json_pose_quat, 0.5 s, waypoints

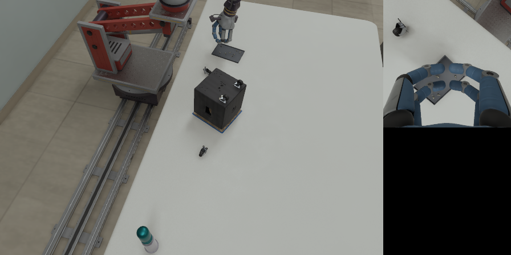R 608 -230 79, -21 -11 -97, -60 80 4, 6, tips 18 -11 131, 18 11 131, -18 11 131, -18 -11 131. Base. Camera 799 -1332 1001, -16 52 -84, 96 29 0
{"arm": {"position": [0.608, -0.230, 0.079], "rotation": [0.115, 0.319, -0.941, 0.017], "gripper": 0.006, "thumb": [0.018, -0.011, 0.131], "index": [0.018, 0.011, 0.131], "middle": [-0.018, 0.011, 0.131], "ring": [-0.018, -0.011, 0.131]}, "base": [0.000, 0.000, 0.000]}

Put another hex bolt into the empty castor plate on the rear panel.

{"arm": {"position": [0.606, -0.204, 0.020], "rotation": [0.117, 0.505, -0.854, 0.032]}}
